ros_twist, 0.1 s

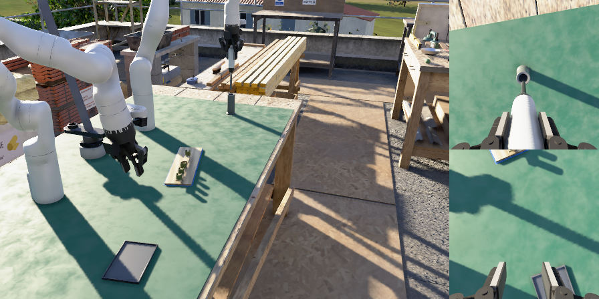R 419 -381 200, 5 25 -97, 98 -18 0, 40. L 384 654 309, 1 1 -100, 99 -17 1, 32. Camera 958 -1223 702, -28 86 -42, 95 31 1

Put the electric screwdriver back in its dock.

right_twist: {linear: {x: 0.000, y: 0.000, z: 0.000}, angular: {x: 0.00, y: 0.00, z: 0.00}}
right_gripper: {position: 0.040}
left_twist: {linear: {x: -0.002, y: 0.015, z: -0.012}, angular: {x: 0.00, y: 0.00, z: 0.00}}
left_gripper: {position: 0.000}
